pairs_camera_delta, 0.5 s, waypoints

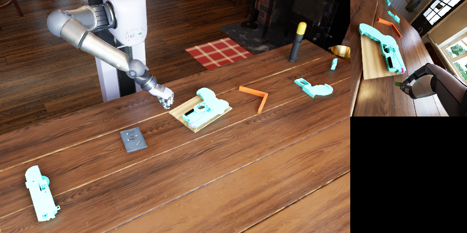R -32 -38 1221, 8 74 67, 97 10 -23, 0, tips 15 34 103, 14 44 104, 6 38 53, -9 36 47. Base. Camera 884, 1 -74 -67

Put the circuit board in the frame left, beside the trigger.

position x=+96 y=-25 z=+24 rotation rx=-14.5 ry=-22.0 rz=-22.5 thumb thumb_x=+0 thumb_y=+5 thumb_z=-2 index index_x=+1 index_y=-4 index_z=-1 middle middle_x=+0 middle_y=+0 middle_z=+1 ring ring_x=+0 ring_y=+0 ring_z=+0 | base forward=+0 left=+0 turn_left=+0.0
